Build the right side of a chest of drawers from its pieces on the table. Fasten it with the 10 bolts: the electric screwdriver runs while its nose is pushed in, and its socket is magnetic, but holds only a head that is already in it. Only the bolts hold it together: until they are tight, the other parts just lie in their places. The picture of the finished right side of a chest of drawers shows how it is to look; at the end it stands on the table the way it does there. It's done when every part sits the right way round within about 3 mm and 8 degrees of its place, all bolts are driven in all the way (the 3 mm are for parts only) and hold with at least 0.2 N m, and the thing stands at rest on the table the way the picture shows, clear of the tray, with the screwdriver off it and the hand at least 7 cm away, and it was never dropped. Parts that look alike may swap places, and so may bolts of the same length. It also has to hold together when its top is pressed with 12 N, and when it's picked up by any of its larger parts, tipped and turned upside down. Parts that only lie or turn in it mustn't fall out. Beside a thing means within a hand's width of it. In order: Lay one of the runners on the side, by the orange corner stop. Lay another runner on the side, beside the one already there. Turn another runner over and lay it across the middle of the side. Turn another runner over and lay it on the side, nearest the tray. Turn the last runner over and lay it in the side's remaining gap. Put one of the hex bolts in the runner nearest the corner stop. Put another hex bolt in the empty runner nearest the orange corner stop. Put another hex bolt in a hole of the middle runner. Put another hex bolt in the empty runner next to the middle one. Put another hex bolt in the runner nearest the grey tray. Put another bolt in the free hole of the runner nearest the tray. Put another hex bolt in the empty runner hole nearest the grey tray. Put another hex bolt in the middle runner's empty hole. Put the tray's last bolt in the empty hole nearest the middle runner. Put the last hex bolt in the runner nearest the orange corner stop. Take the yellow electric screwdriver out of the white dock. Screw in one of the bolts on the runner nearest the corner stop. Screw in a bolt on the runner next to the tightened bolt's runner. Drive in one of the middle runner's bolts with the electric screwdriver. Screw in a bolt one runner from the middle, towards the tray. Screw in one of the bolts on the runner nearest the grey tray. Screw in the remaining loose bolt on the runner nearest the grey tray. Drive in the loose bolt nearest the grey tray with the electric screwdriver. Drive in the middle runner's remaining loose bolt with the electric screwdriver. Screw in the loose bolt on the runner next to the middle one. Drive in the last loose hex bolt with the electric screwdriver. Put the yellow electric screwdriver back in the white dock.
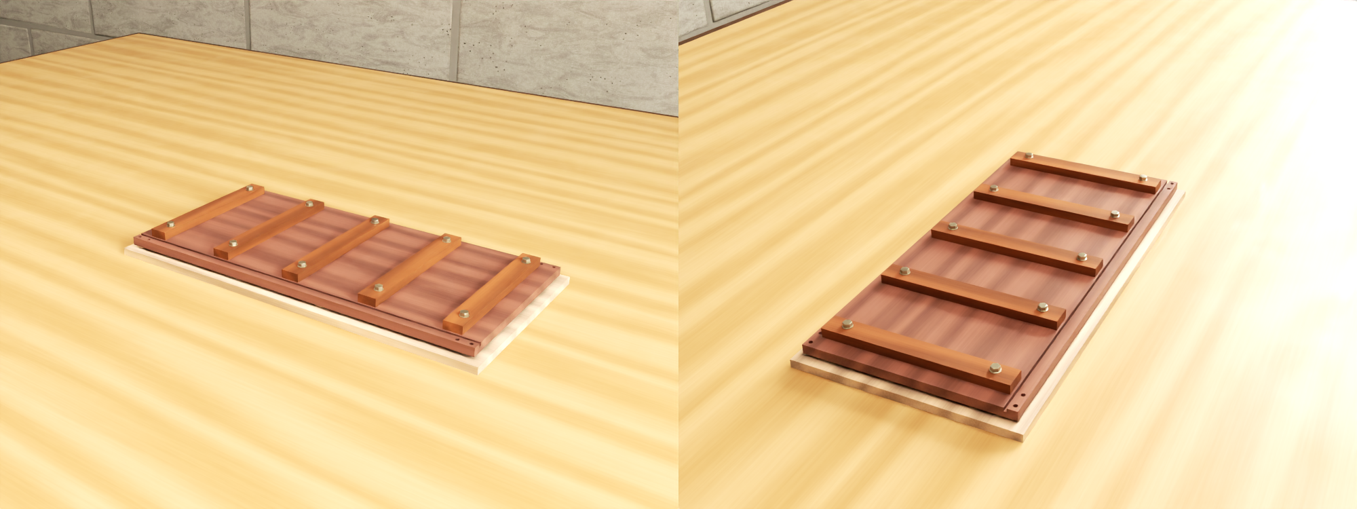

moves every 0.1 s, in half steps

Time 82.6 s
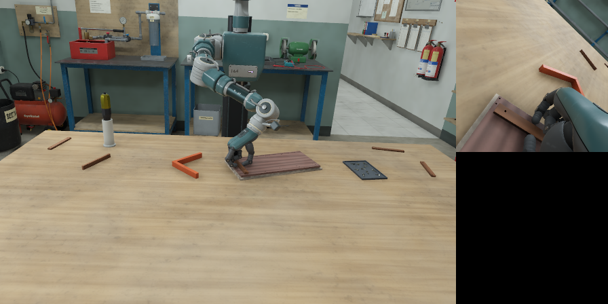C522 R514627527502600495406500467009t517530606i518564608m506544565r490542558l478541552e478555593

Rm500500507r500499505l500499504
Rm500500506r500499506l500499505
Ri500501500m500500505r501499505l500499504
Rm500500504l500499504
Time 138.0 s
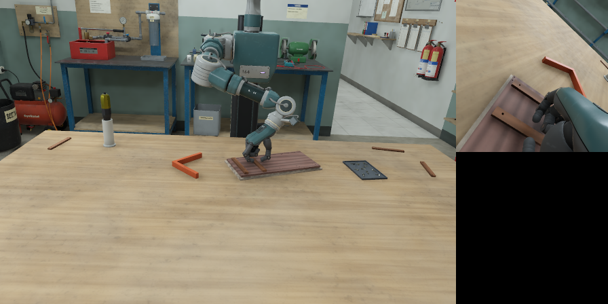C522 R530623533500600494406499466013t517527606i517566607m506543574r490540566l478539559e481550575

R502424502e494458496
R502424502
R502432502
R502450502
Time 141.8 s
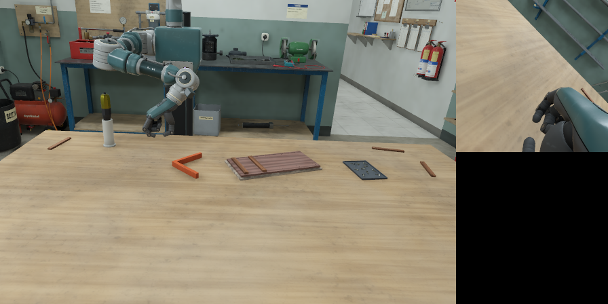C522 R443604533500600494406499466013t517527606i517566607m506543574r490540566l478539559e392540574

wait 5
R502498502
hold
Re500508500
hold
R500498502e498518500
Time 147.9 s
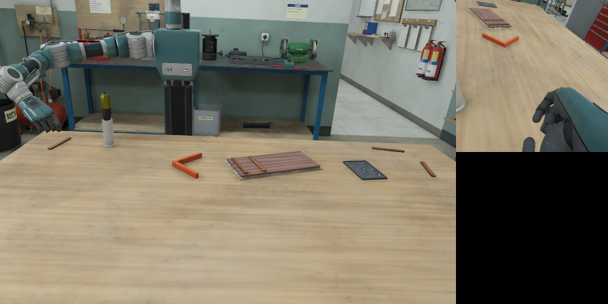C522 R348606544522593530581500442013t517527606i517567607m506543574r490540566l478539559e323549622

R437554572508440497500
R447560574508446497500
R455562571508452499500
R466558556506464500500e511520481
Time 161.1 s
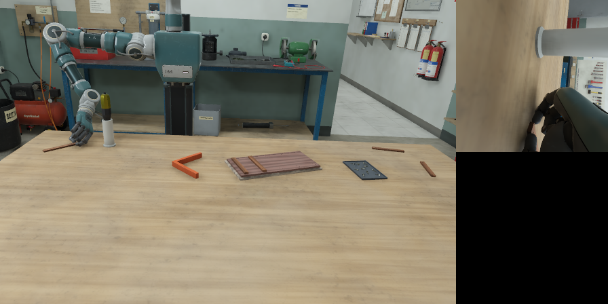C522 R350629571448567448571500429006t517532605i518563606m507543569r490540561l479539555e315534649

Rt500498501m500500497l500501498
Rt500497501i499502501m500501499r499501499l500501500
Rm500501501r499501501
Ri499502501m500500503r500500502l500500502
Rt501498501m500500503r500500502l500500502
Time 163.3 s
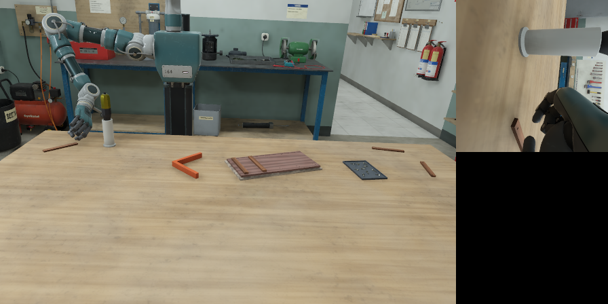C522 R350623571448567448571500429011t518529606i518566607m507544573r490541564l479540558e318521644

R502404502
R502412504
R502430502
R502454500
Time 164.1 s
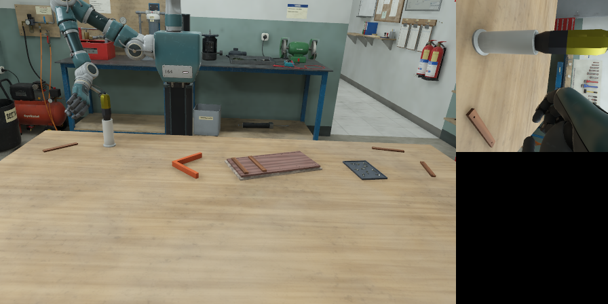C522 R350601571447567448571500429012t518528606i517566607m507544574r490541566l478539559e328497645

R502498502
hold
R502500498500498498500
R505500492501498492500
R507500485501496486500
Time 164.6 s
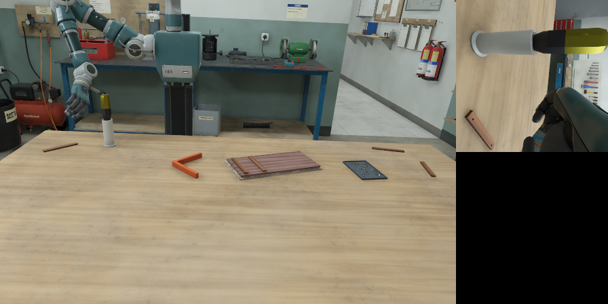C522 R350601570450569448571498430012t518528606i517566607m507544574r490541566l478539559e328497646

R509500479503494482500e482524527
R506500476505492478500
R506500474508492475500
R504500474510492473500
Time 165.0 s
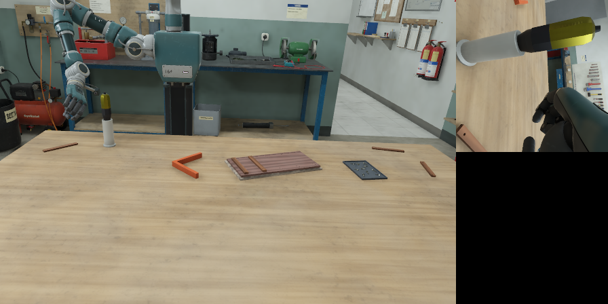C522 R352602565464578449574490433012t518528606i517566607m507544574r490541566l478539559e324502651

R502498474514492471500
R499496478516492471500
R493496482520492473500
R489498487524494476500e478564524
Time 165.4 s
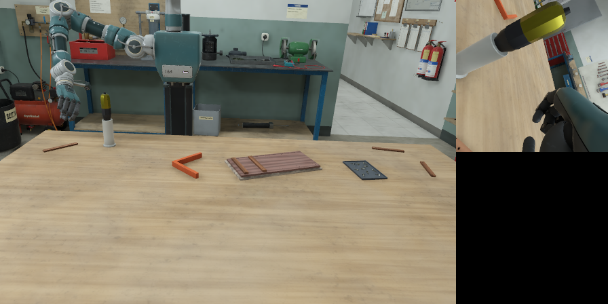C522 R351602561483589458575484436012t518528606i517566607m507544574r490541566l478539559e319512657

R485498491527496478500
R480498495529498482500e483564511
R478496499529500484500e484562505
R476496504531502488500e488558499
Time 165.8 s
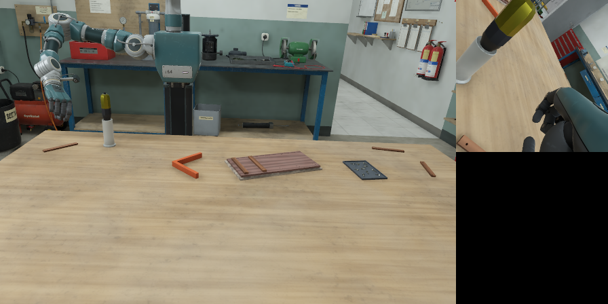C522 R347602560495597477574488433012t518528606i517566608m507544574r490541566l478539559e316524659

R478496505529502490500
R480498507526504492500e493544492
R483496509522504495500
R486496507518504495500
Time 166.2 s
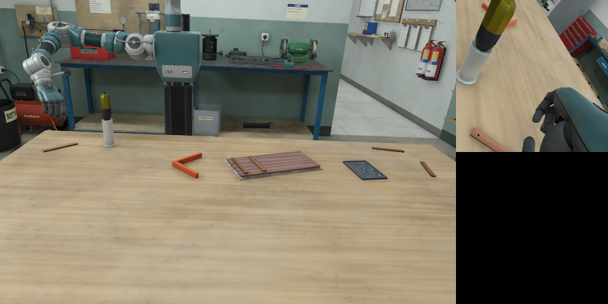C522 R343601562500600492572495431012t518528606i517566608m507544574r490541566l478539559e315532658

R490498507514502497500
R496498504508502499500
hold
hold
hold
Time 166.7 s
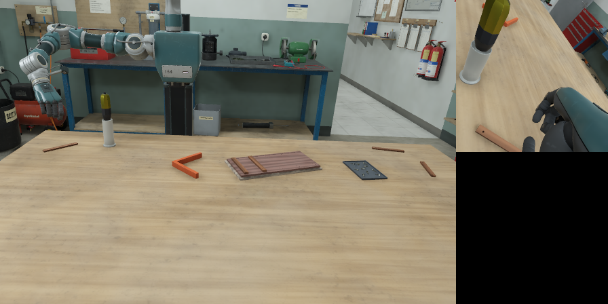C522 R342601563501600499571498429012t518528606i517566608m507544574r490541566l478539559e314534657

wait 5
R502502500
R502514500
R502532500t500499500i500501500
R502556502
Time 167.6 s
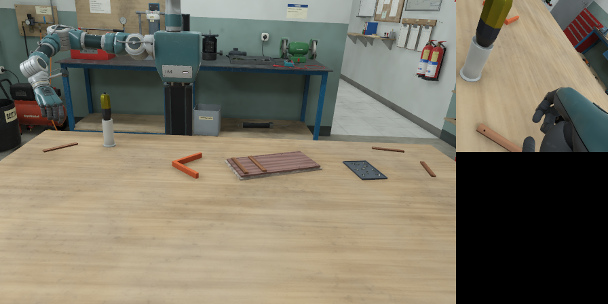C522 R342606563501600499571498429013t518527606i517567608m507544574r490541566l478539559e314535657

R502572502
R502578500
R502574500
R502558500
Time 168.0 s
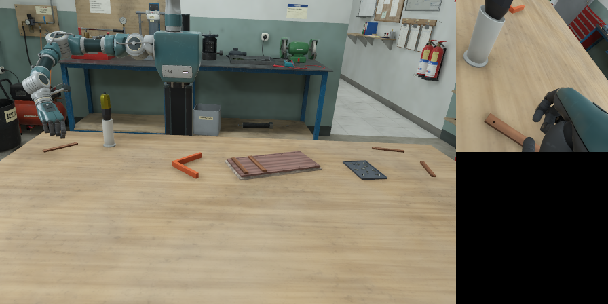C522 R342619562501600499571498429014t518527606i517567608m507544574r490541566l478539559e314542654

R504542502
R502520502
hold
R502498502500500500500
hold
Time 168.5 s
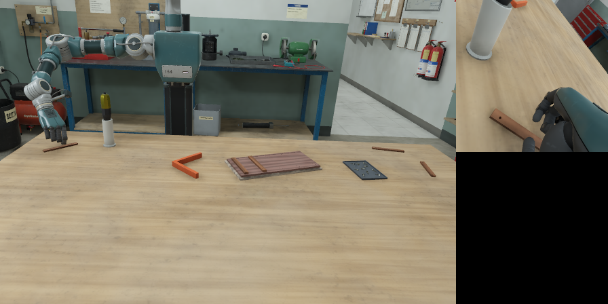C522 R342625563501600499571498429014t518527606i517567608m507544574r490541566l478539559e314545653

hold
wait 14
R500500502
R498506502
R498512504500502500500
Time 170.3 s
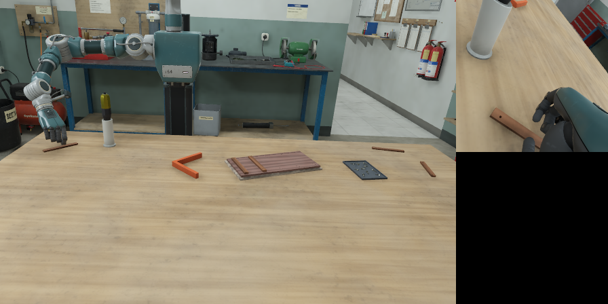C522 R342626563501600499571498429014t518527606i517567608m507544574r490541566l478539559e314546653

R500516504
R500514502
R500512502
R502510502
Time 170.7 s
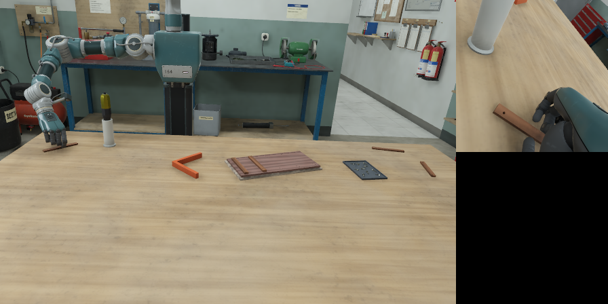C522 R341629563501600499570498429014t518527606i517567608m507544574r490541566l478539559e314547652

hold
hold
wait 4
R500502500
R500504500
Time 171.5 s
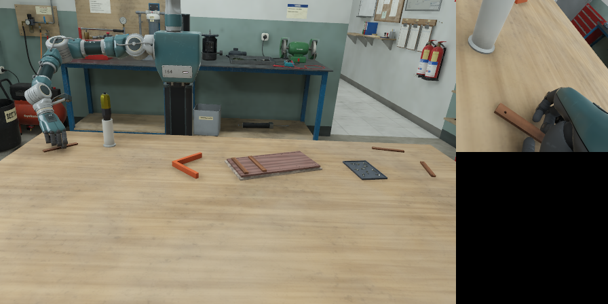C522 R341630563501600499570498429014t518527606i517567608m507544574r490541566l478539559e314547652

R502506502
R504504502
R504504502
R502506502t500501500
Rt500503500i500498500r500500499
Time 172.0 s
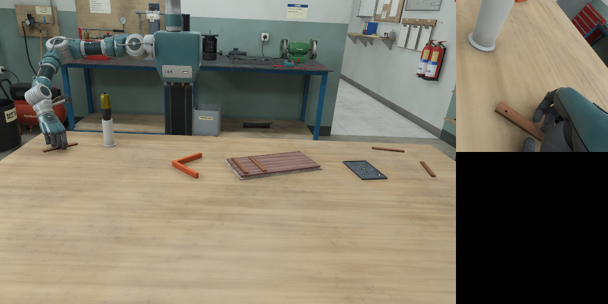C522 R341631563501600499570498429013t518527606i517567607m507544574r490541566l478539559e315548652

Rt500505499i501495499m500500497r500500497l501501498
R502504502t500505499
Rt500505499m500500497r500500497l501501497
Ri500497500m500500497r500500497
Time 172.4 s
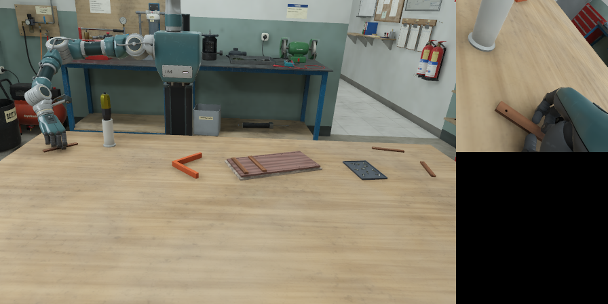C522 R341631563501600499570498429007t518532605i518563606m507544571r490541563l479540557e315548652

R502504502t500503500m500500497l500500498
Ri500497500m500500497r500500497l500500498
Rt500503500i500497500m500500497l500500498
Rm500500497r500500497l500501498
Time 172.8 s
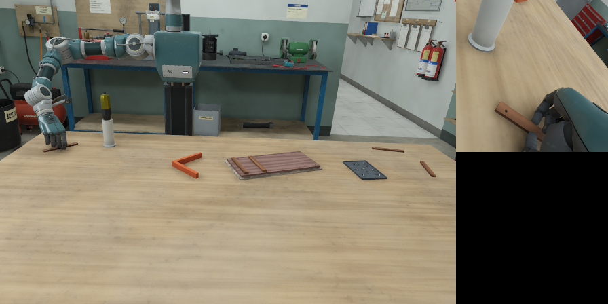C522 R341631563501600499570498429003t517534605i518561606m507544567r490541560l479540554e315549652

Rt501503500i501496500m500500497l500501498
R502506504m500500497r500501497l500501498
Rt501503499i501496499m500501498l500501498
Rt500504499i500496499m500501498
Rr499501499
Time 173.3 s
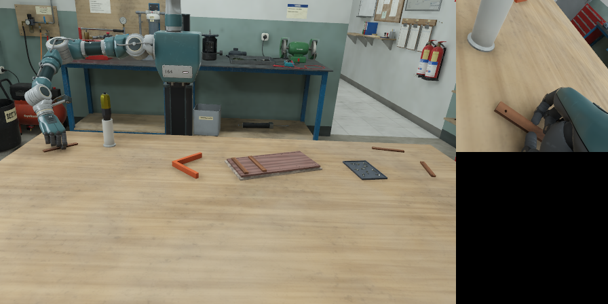C522 R341631563501600499570498429003t517535605i518561607m507545563r490542557l478542551e315548652

hold
Rr500501499
Rr500501499
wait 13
R502504504
R502488504
R502466502
R502432500i501495498
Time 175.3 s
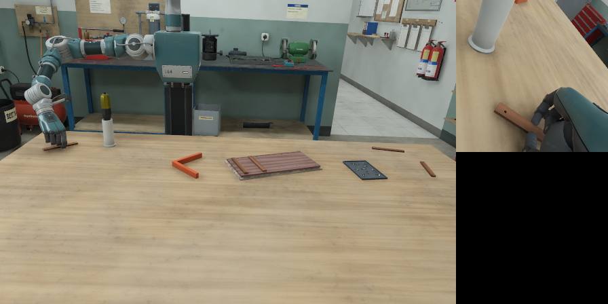C522 R341628563501600499570498429003t517535606i518561607m507545563r490543556l478542551e314547653

R502408498t501505498
R504394500
R504392502e501444516
R502392504
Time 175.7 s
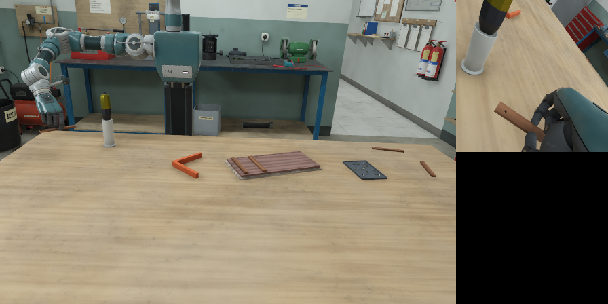C522 R342609563501600499570498429003t518535606i518560607m507545563r490543556l478542551e314536656

R500394504
R502394504500500500500
R502390504
R502392504e507474512
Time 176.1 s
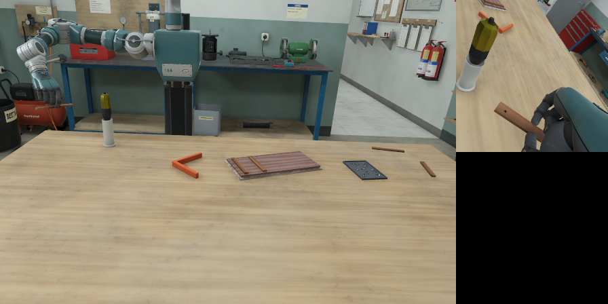C522 R341587563501600499570498429003t518535606i518560607m507545563r490543556l478542551e315528659

R502396502
R502400502
R500402500e500494494
R500422500
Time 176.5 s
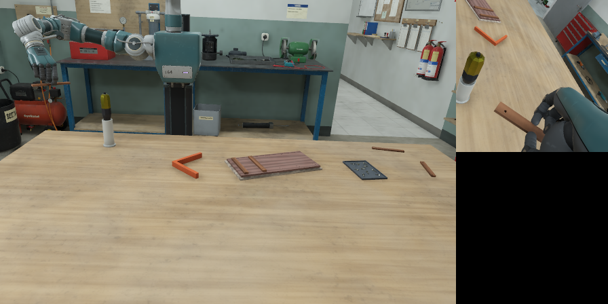C522 R341567563501600499570498429003t518535606i518560607m507545563r490543556l478542551e316525660

R500444500
R502470500
hold
hold
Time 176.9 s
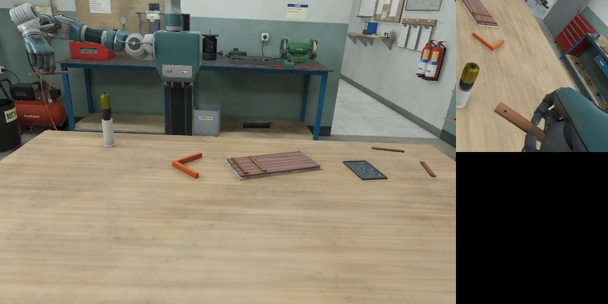C522 R341559563501600499570498429003t518535606i518560607m507545563r490543556l478542551e316524659

hold
Ri501495498
Rt500505498 B500501500
B500505500
B500515500
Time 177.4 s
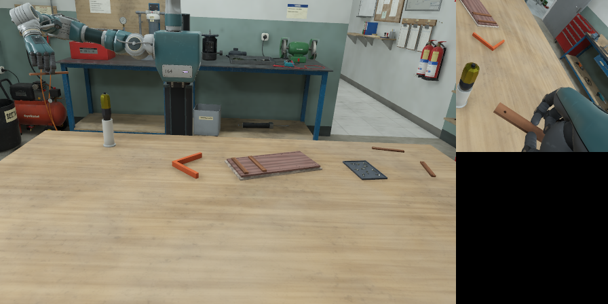C522 R341559563501600499570498429003t518535606i518560607m507545563r490543556l478542551e316524659

B500526499
B500538499
B500548499
B500556500
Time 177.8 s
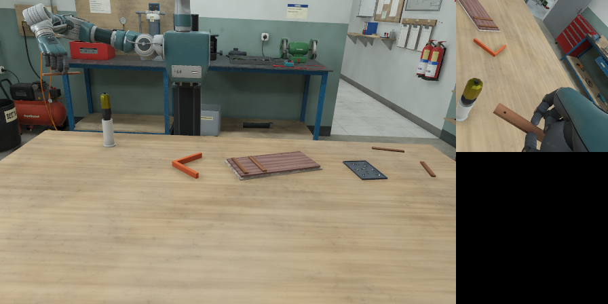C522 R355559563501600499570498429003t518535606i518560608m507545563r490543556l478542551e330524659

B500562499
B500567499
B500572499
B500574499
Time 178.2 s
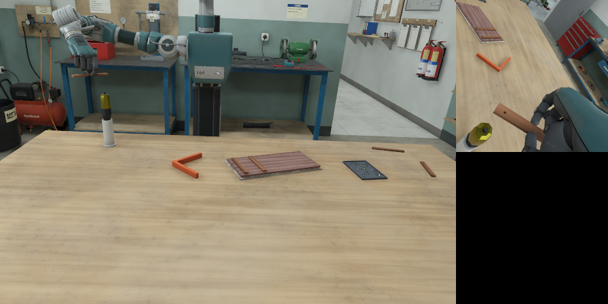C522 R381559564501600499570498428003t518535606i518560608m507545563r490543556l478542551e356524659

R502498502 B500573499
B500571498
B499567499
B499562499
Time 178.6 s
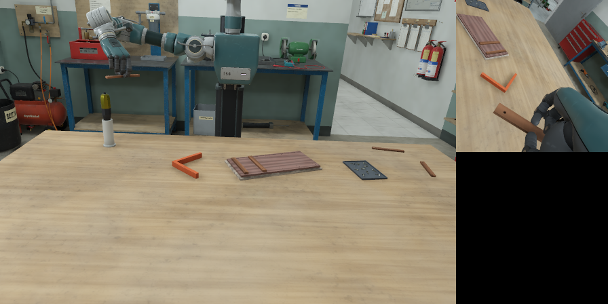C522 R410559564501600499569499428003t518535606i518560608m507545563r490543556l478542551e385524660

B499555499
B500547499
B500538499
B500527500
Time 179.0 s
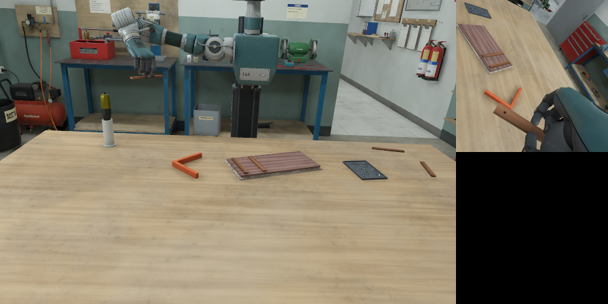C522 R429559564501600499569499428003t518535606i518560608m507545563r490543556l478542551e405525660

B500516500
hold
hold
hold
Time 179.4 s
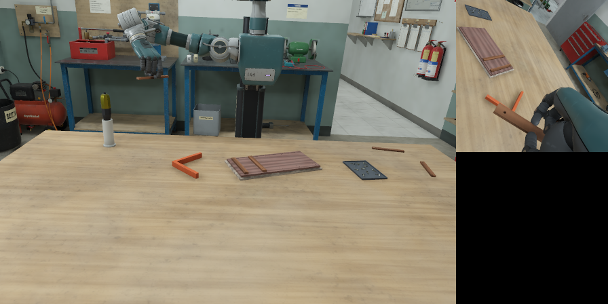C522 R433560564501600499569498428003t518535606i518560608m507545563r490543556l478542551e409525660

hold
hold
hold
hold
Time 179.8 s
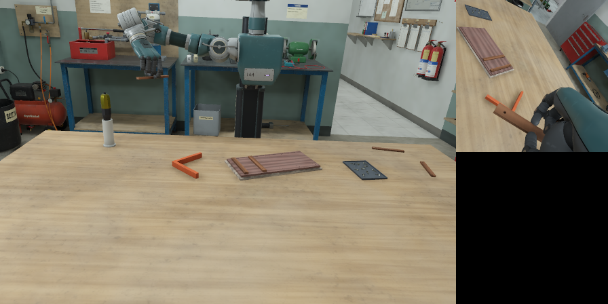C522 R433559564501600499569499428003t518535606i518560608m507545563r490543556l478542551e409524660

hold
hold
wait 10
R502502502
R502510500
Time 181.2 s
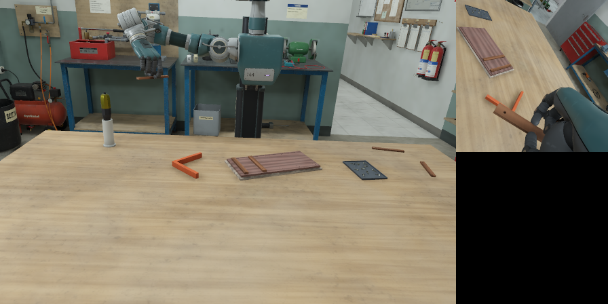C522 R433560564501600499569499428003t518535606i518560608m507545563r490543556l478542551e409524660

R502520496500498500500e495526492
R503528492e493542486
R503534490500498500500e493554484
R507538489500496500500e493560482
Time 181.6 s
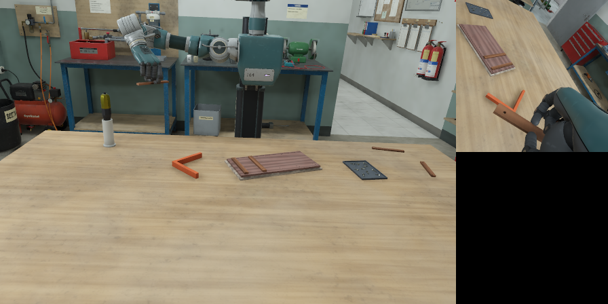C522 R433565563501600499570498429003t518535606i518560608m507545563r490543556l478542551e408531658

R513544487500494500500
R523550480498492500500e498564472
R534564474500490502500e502562464
R554572464500486502500e507562451
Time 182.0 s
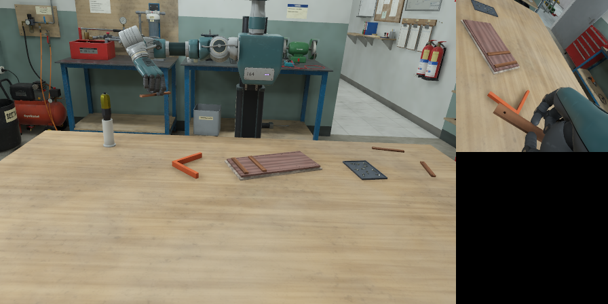C522 R437576559501600499574498432003t517535606i518560608m507545563r490543556l478542551e408544653

R577580455498480500500e514568435
R601582449498472500500e521570420
R624576444500466500500e532564404
R645566444500464500500e543554391
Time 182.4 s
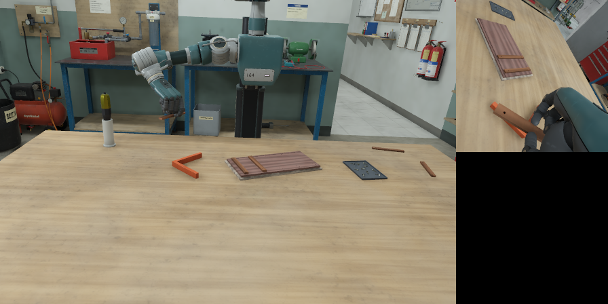C522 R456592549501600499585498447003t518535606i518560608m507545563r490543556l478542551e412558636

R659552447498460500500e555542388
R665540457498458498500e563532388
R666528463498456498500e571520389
R663520473498456500500t501504498e577510393
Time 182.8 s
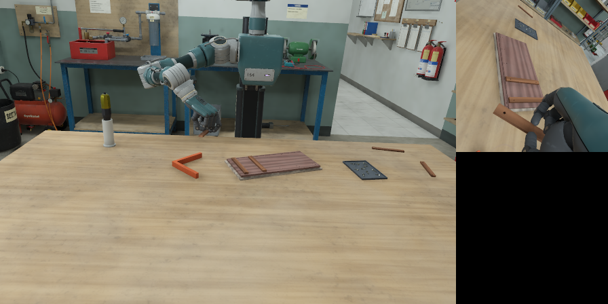C522 R488601539502600500596498473003t518535606i518560608m507545563r490543556l478542551e425565613

R657508481498458500500e581500400
R648502490500460500500e584494410
R636498495500460498500t501505498e583488422
R624498502498462498500e582486432
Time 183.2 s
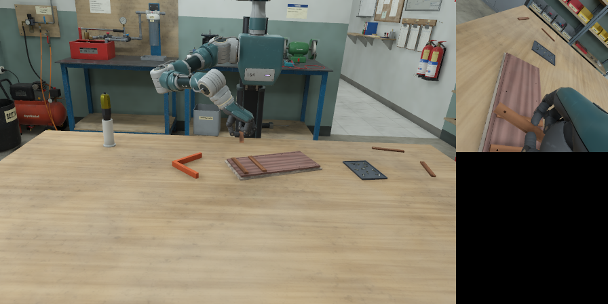C522 R518602536502600500600498502003t518535606i519560607m507545563r490543556l478542551e442564594

R611496505498466498500e576486443
R597494508500470500500t500505498e571486453
R581494509500474500500e564486462
R567494510500478500500
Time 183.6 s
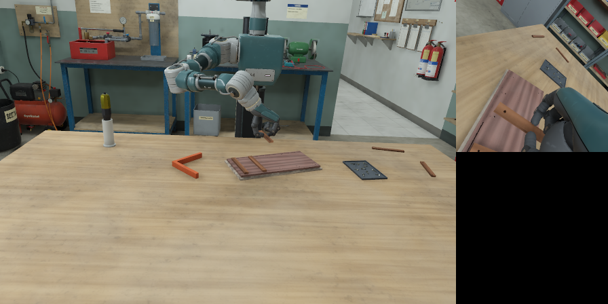C522 R538602537502600501597498524003t518535606i519560607m507545563r490543556l478542551e456560584

R551496509500484498500e541490479
R534498506500488498500
R520498505
R510498503
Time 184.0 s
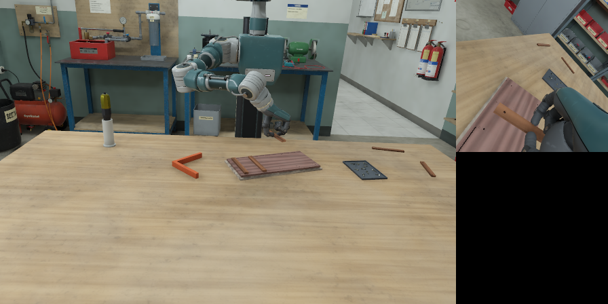C522 R545601538503600501594497533003t518535606i518560608m507545563r490543556l478542551e463559581

R504498504498498500500
hold
R502500502500500500500
hold
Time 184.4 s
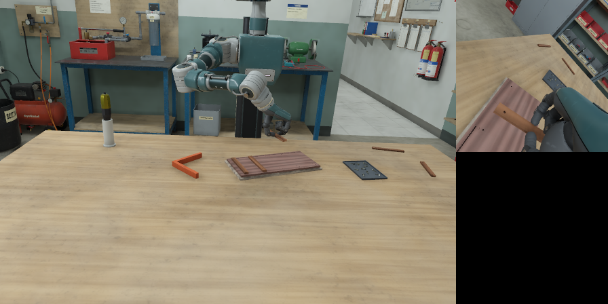C522 R546601538503600500594497534003t518535606i518560608m507545563r490543556l478542551e463559581

hold
hold
R500502502
R500516502
R500532502
